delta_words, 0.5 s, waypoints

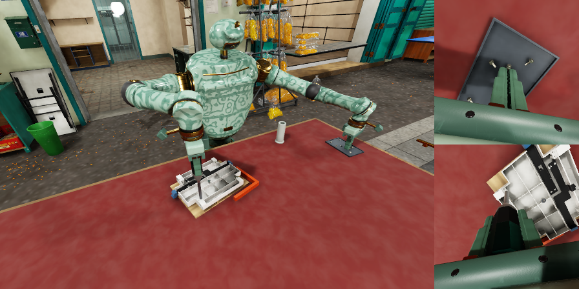R -85 410 486, 0 100 1, -25 0 97, 33. L 626 583 813, -1 100 0, -80 0 -60, 2. Base. Camera 598, -3 55 83, 100 5 0

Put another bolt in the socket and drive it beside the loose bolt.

R down 5 near 1 tipaway 0 close 33 L left 25 up 33 near 9 ccw 10 tipleft 2 close 1
